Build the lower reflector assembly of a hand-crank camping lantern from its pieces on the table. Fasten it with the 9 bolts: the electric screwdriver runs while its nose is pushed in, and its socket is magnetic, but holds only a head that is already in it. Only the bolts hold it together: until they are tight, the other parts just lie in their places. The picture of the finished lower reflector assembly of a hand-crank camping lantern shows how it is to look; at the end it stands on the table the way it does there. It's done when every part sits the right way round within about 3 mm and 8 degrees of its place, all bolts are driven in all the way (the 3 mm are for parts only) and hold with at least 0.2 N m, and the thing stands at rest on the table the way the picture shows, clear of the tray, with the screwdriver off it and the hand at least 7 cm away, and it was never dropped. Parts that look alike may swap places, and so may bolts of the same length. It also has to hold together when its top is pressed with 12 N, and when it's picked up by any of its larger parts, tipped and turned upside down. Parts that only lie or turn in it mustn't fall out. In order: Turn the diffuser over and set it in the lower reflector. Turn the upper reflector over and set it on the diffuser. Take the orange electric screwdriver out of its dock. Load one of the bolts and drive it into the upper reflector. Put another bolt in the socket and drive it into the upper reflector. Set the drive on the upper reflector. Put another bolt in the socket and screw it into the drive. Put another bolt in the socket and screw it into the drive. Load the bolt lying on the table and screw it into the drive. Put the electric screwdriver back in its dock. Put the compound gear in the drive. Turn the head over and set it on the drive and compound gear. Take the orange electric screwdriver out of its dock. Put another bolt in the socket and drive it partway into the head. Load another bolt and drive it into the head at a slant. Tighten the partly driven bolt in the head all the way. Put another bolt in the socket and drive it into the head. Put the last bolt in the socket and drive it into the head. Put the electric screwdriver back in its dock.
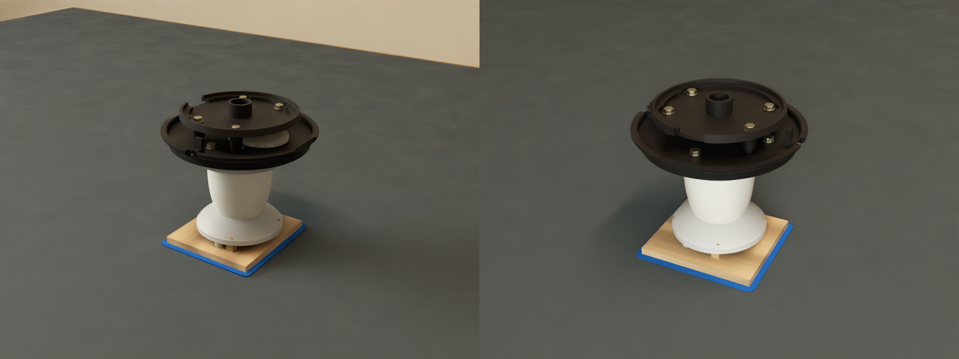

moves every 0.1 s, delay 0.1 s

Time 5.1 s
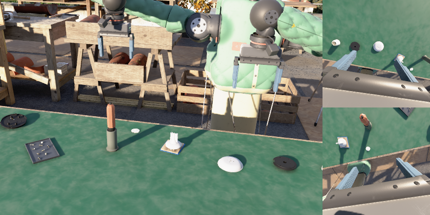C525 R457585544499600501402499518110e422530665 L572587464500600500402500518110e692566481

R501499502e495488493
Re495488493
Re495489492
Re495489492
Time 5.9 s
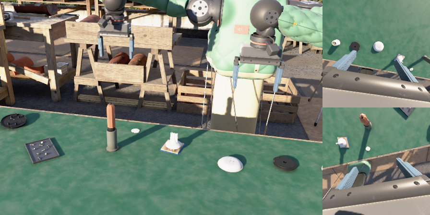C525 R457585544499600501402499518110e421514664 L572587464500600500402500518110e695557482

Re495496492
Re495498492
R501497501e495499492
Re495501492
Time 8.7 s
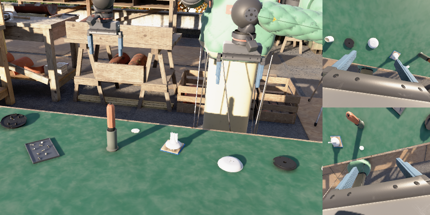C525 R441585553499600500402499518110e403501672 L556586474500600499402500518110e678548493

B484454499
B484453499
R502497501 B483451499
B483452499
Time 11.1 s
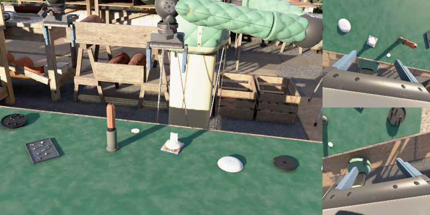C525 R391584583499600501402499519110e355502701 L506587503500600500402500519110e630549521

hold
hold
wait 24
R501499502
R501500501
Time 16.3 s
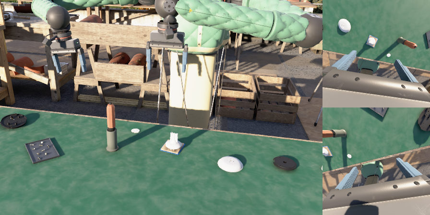C525 R411605551514599500405513527110e351550664 L505586503500600500402500519110e630548521

R522498478500498502500e507508461
R520496479500498502500e507505462
R520496480500498502500e508504463
R519495481500498503500e508502464
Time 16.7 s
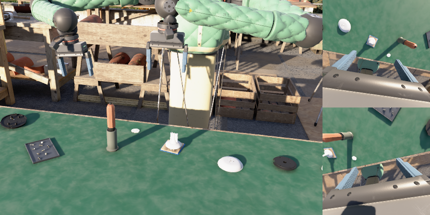C525 R419605541511599500404511524110e353551650 L506587503500600500402500519110e630549521

R518494483500498503500e509499466
R517494484500498503500e509499468
R516493485499498503500e509496470
R514494487499498503500
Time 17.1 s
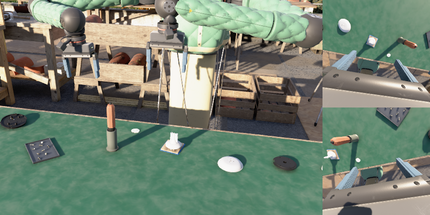C525 R426603533507600501402506521110e356549638 L505586503500600500402500519110e630548521

R513493488500499503500e508497473
R511493490500499503500
R510493491499499503500e508495478
R509494493499499503500
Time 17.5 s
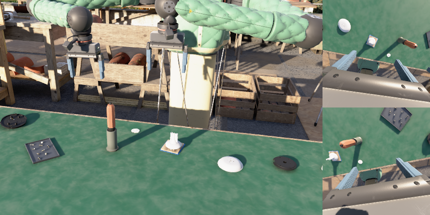C525 R431601527502600501402502519110e358547630 L505587503500600500402500519110e629548521

R507495495e506497484
R506496496500500501500
R504496497500500501500
hold
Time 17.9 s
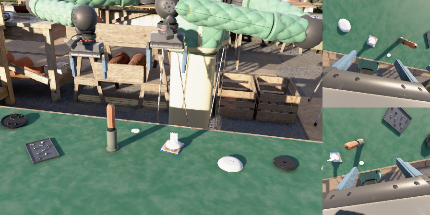C525 R434599524500600500402500518110e360545626 L506587503500600500402500519110e629548521

hold
hold
hold
hold
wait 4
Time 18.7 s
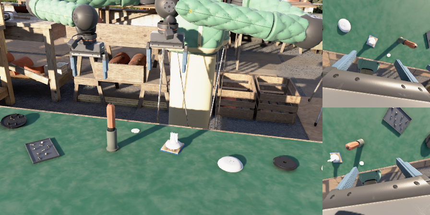C525 R434599524499600500402499518110e360545626 L506587503500600500402500519110e629549521

hold
L503499501
L508502500500501500500
L516505498
L528508496500502500500
L537511495500504500500
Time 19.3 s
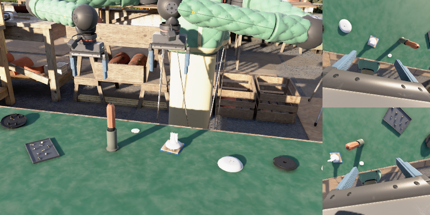C525 R434599524499600500402499518110e360545626 L510589502500600500402500520110e636550522

L544515494500505500500e535507512
L548518493500505500500
L549516493500504500500
L549516493500504500500
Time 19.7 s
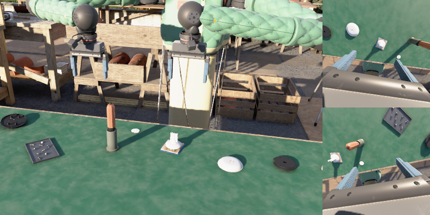C525 R434599524499600500402499518110e360545626 L529596498500600500404500527110e654553529

L548517494500505500500e537505519
L550518494500505500500
L549517494500505500500
L550518493500505500500
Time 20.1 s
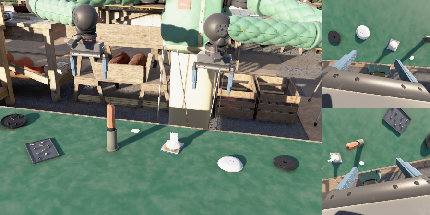C525 R434599524499600500402499518110e360544626 L550604495500600500406500534110e672554538

L548516492500504500500
L548516491500504500500e529500520
L549516492500505500500
L550516493500505500500
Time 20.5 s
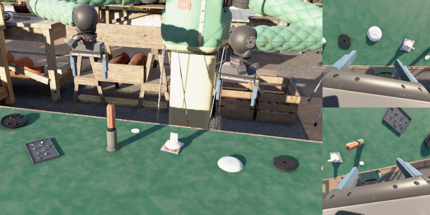C525 R434599524499600500402499518110e360545626 L571612491500600500409500541110e688554549

L549517494500505500500
L548519494500504500500
L548518493500504500500e520499520
L548517492499505500500
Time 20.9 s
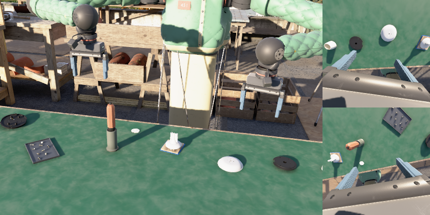C525 R434599524499600500402499518110e360545626 L592620487500600500412500547110e699554560

L550518491499505500500
L548518493500505500500
L549517494500504500500
L548516495500504500500e512497515
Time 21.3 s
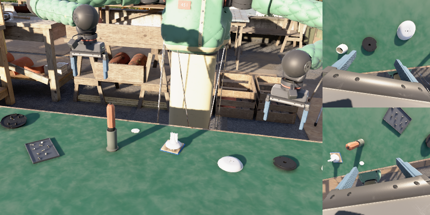C525 R434599524499600500402499518110e360545626 L614629483499600500416499554110e709553570

L547516496500505499500
L548517495499505499500
L548517494499505500500
L547516493500504500500
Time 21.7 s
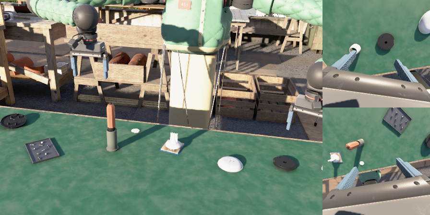C525 R434599524499600500402499518110e360545626 L635637480500600500420500560110e715551578

L543518495500504500500
L536518496499504500500
L527518497e499503498
L516515498500501499500
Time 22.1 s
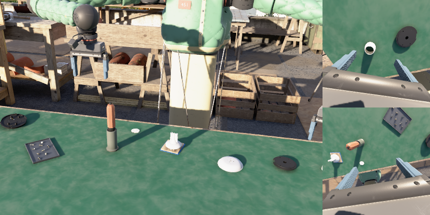C525 R434599524499600500402499518110e360545626 L653645478499600500424499564110e717551582

L507511499
L501506500
hold
L499499502
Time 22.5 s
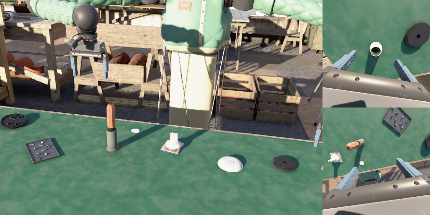C525 R434599524499600500402499518110e360545626 L656650476500600500424500565110e717552582

hold
hold
hold
hold
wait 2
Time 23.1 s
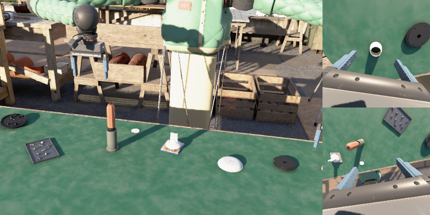C525 R434599524499600500402499518110e360545626 L656650477500600500424500565110e717552582

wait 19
L499501500500500500460
L499507499500500500460
L499515497500500500462
L499523496
L499527497
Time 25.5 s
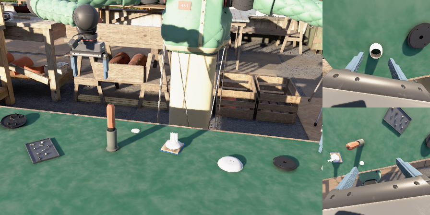C525 R434599524499600500402499518110e360545626 L655656475500600500424499565066e715556579

L499524500499500500500
L498517501
L499508501
L500503501
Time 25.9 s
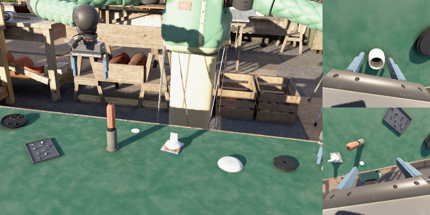C525 R434599524499600500402499518110e360545626 L655666475499600500424500565066e713559578

hold
hold
L500498501500500500460
L499498501500500500460
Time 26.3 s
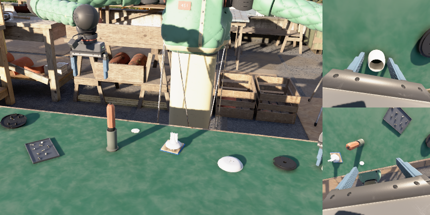C525 R434599524499600500402499518110e360545626 L655667475499600500424500565066e713559578

L499498501500500500460
L499498501500500500460
L500498501500500500490
L500498501500500500490
L500498501500500500490
hold
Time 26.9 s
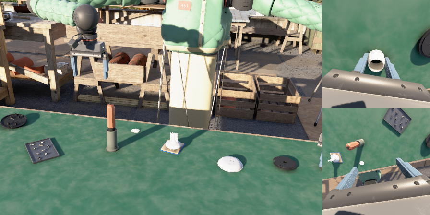C525 R434599524499600500402499518110e360545626 L655667475499600500424499565045e713559578

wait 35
R500499501500500500460 L499497501
R502498500500500498460 L499494502
R505498498499501495460 L499489502
R511498495499503492460 L495482502500501501500
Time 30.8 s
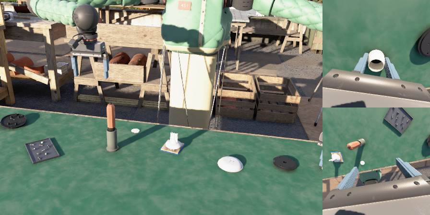C525 R436599523502600500402502519087e360546626 L655665475499600500424499565045e714559579

R517497492499504488500 L488476502500502503500
R521497489498505485500 L476474503501502507500e497495494
R523497488498505484500 L465474503501503510500
R525496488498505483500 L455473503501504513500
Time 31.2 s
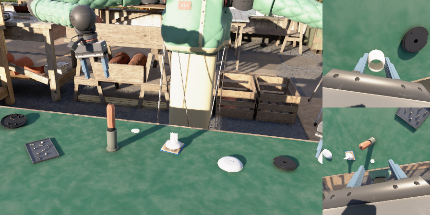C525 R445598518523597497406523525069e361549625 L645654476490599501427492568045e714556579

R525497489498505483500e505512493 L451477505502505515500
R526496488499506482500 L447476506502506516500
R526496489499505482500 L446476506502505517500
R525495489499505482500 L448476505501505517500e489507487
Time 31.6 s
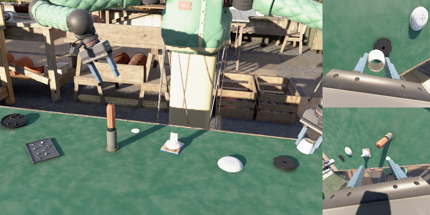C525 R456597513547588493417546532069e362554623 L623645478468594506436474572045e712558576

R525494489500505482500 L447475504500505517500
R524493489500504483500 L447475503500504516500
R524494488500504483500 L446476504500504516500
R523494488501504482500 L447475504500504516500
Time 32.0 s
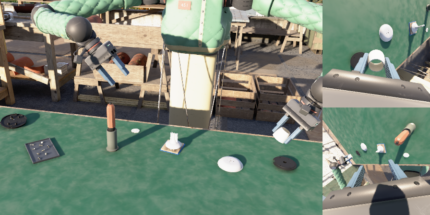C525 R467595507567573489435566537069e365561621 L599634480446584510450459576045e708561572

R524494489501504482500e511521491 L446474504500505517500e482514483
R524494490501504482500 L447473503499504517500
R524494490501503482500 L448472504499504517500
R524495489501503482500 L449473505499503517500
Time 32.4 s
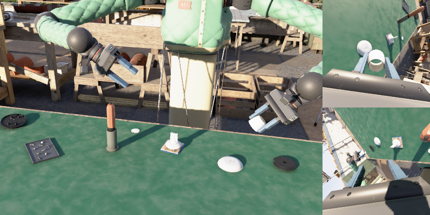C525 R478593501584553486457580541069e369571619 L575622482428568514467449579045e702567567

R524493488502503482500 L449474505499503516500e478520484
R524493489502502482500 L449475505498503516500
R522494489502502482500 L451475504498502517500
R522493489502502482500e524532488 L450476504498502517500e472526485
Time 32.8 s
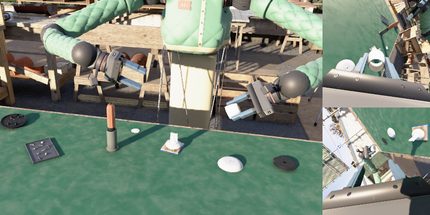C525 R489591495594529484481587545069e376584615 L553611483414549516483444581045e694575563

R523492488502502482500 L448474504498502517500
R520493490502501484500 L449473504498502517500
R516495492502501486500 L449474504498502517500e463532486
R511494495501501490500 L449474504497501517500
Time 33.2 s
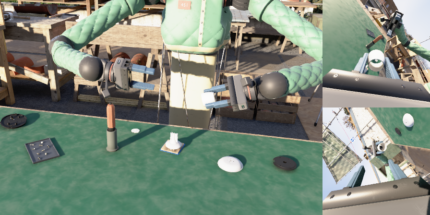C525 R497588490598506483503588548069e386596612 L530600485405526518501444583045e682586557

R506496497500501494500 L452474505497500516500
R503497500500500497500 L456475505498500515500e460531491
L461477504498501514500
R500498501 L473483503499500510500
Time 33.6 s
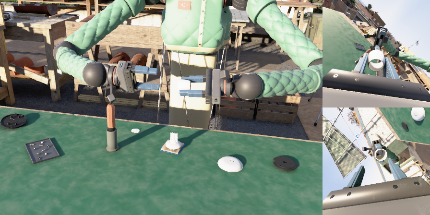C525 R499587489598500483508587549069e388600611 L511589487402505519514448585045e667599554

L483489502499500506500
L493494501
L498497501500500501500
L501499501
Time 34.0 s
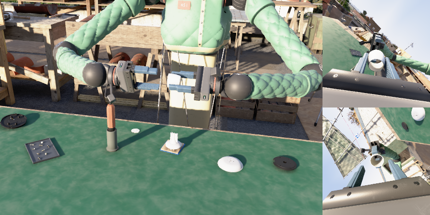C525 R499587489598500483508587548069e388600611 L506586487402499519517450585045e662602554

hold
hold
hold
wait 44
R503499501
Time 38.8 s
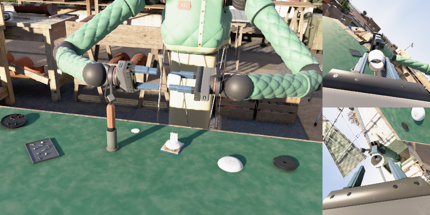C525 R499587489598500483508587548069e388600611 L506587487402499519517450585045e662602554

R508499501
R514499500
R520499498500501500500
R522499498e512502486
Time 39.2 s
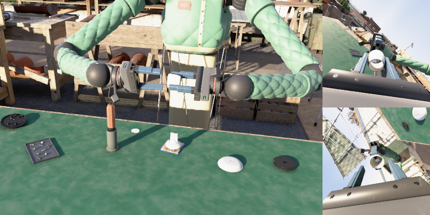C525 R504588488598500482508587548069e391601609 L506587487402499519517450585045e662602554

R521499500
R515498500
R510498500
R505498500
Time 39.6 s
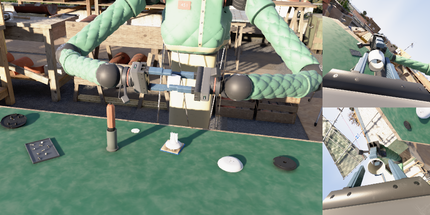C525 R511588488598500482509587548069e393601606 L507587487402499519517450585045e662602554

hold
hold
R500498501500500500460
R501498501500500500460
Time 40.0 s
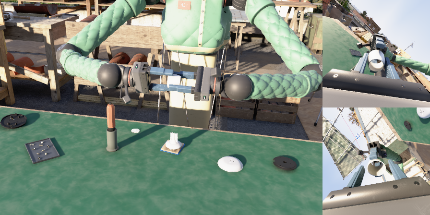C525 R512588488598500482509587549067e393601606 L507587487402499519517450585045e662602554

R501499501500500500460
R500498501500500500460
R500498501500500500490
R500498501500500500490
R500498501500500500490
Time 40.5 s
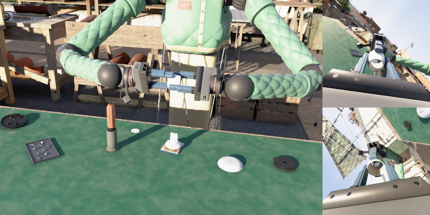C525 R512588488598501482508587549046e393601606 L507586487402499519517449585045e662602554

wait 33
L500499501500500500521
hold
hold
hold
hold
